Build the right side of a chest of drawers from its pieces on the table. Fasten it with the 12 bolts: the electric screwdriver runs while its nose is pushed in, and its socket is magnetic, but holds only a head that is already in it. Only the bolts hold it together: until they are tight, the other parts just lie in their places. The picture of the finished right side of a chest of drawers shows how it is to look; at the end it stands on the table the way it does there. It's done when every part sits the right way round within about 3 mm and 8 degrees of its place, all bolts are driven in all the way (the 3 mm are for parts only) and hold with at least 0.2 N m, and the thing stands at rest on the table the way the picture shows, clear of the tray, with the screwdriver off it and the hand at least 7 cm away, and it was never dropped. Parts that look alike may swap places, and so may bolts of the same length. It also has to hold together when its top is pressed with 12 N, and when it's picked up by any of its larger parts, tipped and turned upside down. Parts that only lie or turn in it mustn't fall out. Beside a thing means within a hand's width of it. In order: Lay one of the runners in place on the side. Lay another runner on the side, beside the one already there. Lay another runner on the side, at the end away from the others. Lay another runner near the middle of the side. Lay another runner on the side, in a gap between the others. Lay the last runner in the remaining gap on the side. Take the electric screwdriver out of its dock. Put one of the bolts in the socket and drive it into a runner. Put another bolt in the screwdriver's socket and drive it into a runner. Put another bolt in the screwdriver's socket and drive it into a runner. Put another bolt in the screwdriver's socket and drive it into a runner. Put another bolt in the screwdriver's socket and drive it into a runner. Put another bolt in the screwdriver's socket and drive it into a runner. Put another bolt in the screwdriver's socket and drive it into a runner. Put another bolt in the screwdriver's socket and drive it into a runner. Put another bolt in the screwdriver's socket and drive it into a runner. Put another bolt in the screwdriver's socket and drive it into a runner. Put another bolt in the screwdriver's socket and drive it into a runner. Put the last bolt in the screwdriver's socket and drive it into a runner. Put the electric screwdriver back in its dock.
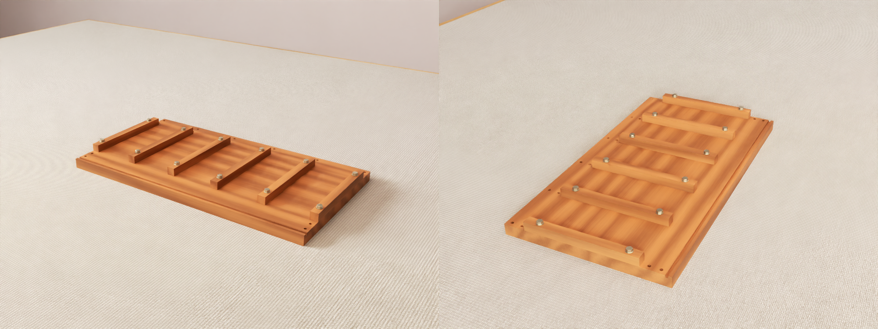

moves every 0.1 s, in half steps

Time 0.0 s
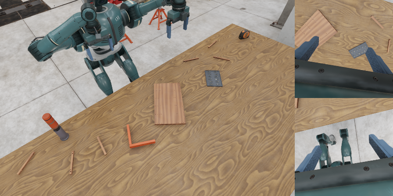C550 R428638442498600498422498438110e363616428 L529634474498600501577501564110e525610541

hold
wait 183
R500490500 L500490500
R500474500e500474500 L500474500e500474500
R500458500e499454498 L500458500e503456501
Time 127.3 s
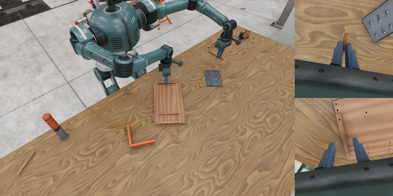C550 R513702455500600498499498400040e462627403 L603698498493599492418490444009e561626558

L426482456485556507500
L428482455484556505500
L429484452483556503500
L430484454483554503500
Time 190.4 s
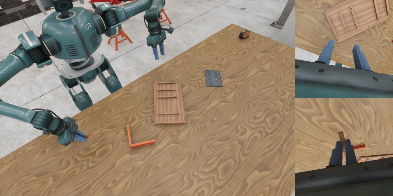C550 R414685348542590512473500596009e319620363 L503655451515596477441490420044e505611538

R539480568477448481500 L438500444501530528500
R539484568475450482500 L426498433499536533500
R542484568474450481500 L419498428497540537500
R543482567474450481500 L418500426493540539500
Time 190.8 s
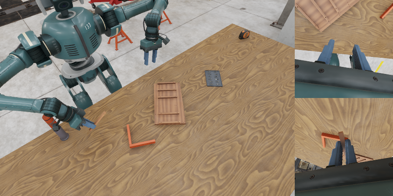C550 R422681363550586513440523577009e320620363 L487655437486596477427474437044e509607524

R543480567474452481500e520494495 L413502426492540540500
R541480567472452482500 L410502426489538540500e507508419
R538482566470452481500 L411500427486536539500
R536484563469454479500 L419498432483534538500
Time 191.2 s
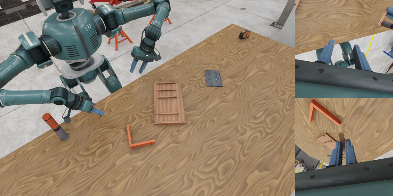C550 R431676378557581515423546544009e325618362 L468655422452585479423448462044e510608506

R537486564469456479500 L427506441486530534500
R539480568469456479500 L440514452487520524500
R539478568469458479500 L449524466490512515500
R536482560471464483500 L458530481495506508500
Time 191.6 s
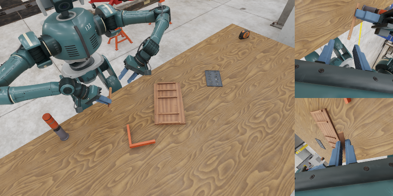C550 R438673391563576516422562509009e332618360 L455657412435573482430432479044e510616493

R529488548476472487500 L463532490
R519492531485480490500 L470530493
R508496516491490494500 L477524493
R503498505496496498500 L484516496e498498492
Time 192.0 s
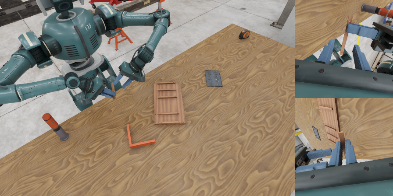C550 R443671400567572516430569484009e338618359 L447664409433572482431430481044e509619489

L493508500
hold
L500500500
hold
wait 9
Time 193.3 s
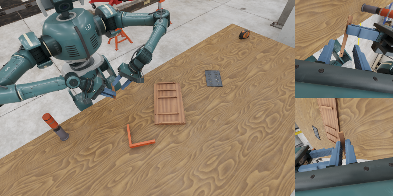C550 R444671400567572517430569483009e338618359 L446665409433572482431430481044e509618488

L500500500500500500480
L497502499
L495504499
L489508497
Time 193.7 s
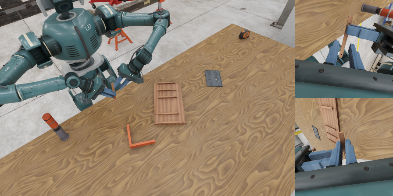C550 R444671400567572517430569483009e338618359 L445665409433572482431430481024e509618488

L484514496
L478518495
L478518495
L484516496
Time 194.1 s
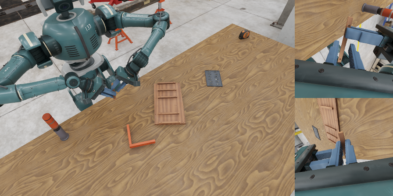C550 R444671400567572517430569483009e338618359 L441669407433572482431430481024e508619485

L488512496
L491508496
L493506497
hold
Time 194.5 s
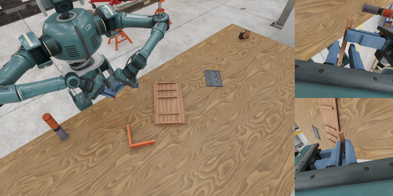C550 R444671400567572517430569483009e338618359 L439671407433572482431430481024e508620484

hold
L500500500502500499476
hold
hold
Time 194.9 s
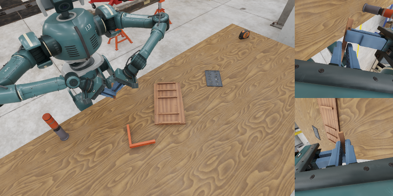C550 R444671400567572517430569483009e338618359 L439671407433572483430431481009e508620483

hold
L500498500
hold
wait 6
R500502500500500500521
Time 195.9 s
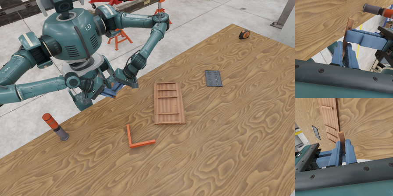C550 R444670400567572517430569483009e338618359 L439671407433572483430431481009e508620483

hold
hold
hold
R500498500
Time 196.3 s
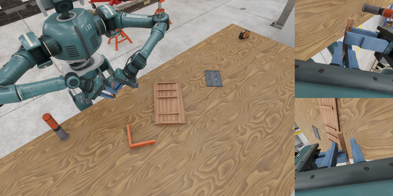C550 R444671400567572517430569483030e338618359 L439671407433572483430431481009e508620483

R496494500
R490488499
R476478496
R462466491498500501500e454476509
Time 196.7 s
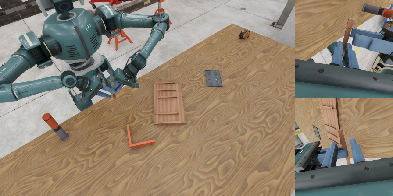C550 R440667399567572516430569483030e335617360 L439671407433572483430431481009e508620483

R448460480496502505500
R437462470494504513500
R428470455489506521500 L504498500
R422478445484510528500 L510492501
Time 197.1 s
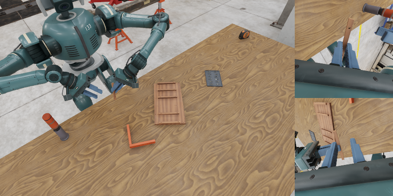C550 R428660393561578510424562482030e321612363 L439671407433572483430431481009e508620483

R417486436480512533500 L522488501496502498500
R412490429480512536500e459482520 L533490504492508495500
R413492426480512536500 L544500504487518487500
R417490429480512536500 L554510504482528478500
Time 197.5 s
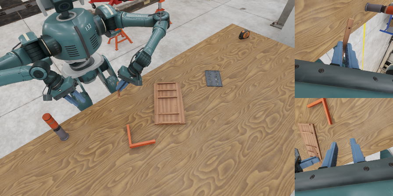C550 R407657376538592491408536482030e312609368 L448670408437576483424435493009e509619486

R422488433481512535500 L563518504477536474500
R429488440484510531500 L567526502474540473500
R446490453486508523500e491490508 L564530501476542472500
R466494471490506515500 L562530502478544471500
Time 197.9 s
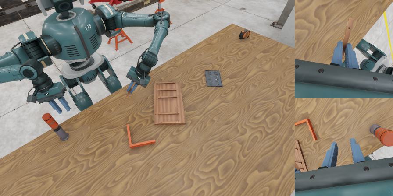C550 R394655365519596479402516485030e307608370 L462675408448585486416453528009e509620487

R483496484495504510500 L566532504478546471500
R494500494 L566532504481546472500
L564532501483548473500
L563532499485550472500
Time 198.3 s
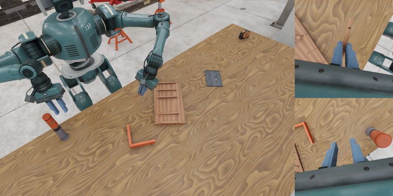C550 R392655364515596477402512486030e308607370 L477682409462592490425476562009e509621487

L564532501486550473500
L566532500489550474500e499498494
Re500500500 L565530503492550475500
L563530504492552475500e499500494
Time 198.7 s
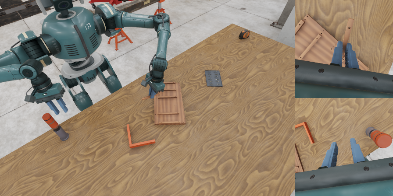C550 R392655364515596477402512486030e308606370 L491690409478597494451494587009e508622485

L565528503494552475500
L564522501497552476500
L558530502501548478500
L549534503500542481500
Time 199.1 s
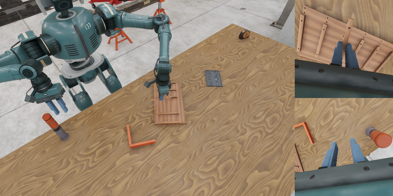C550 R392655364515596477402512486030e308606370 L505695410493600498486501599009e508622483

L535536500501532486500
L521534496499518491500
L511528495500508496500
L504518500
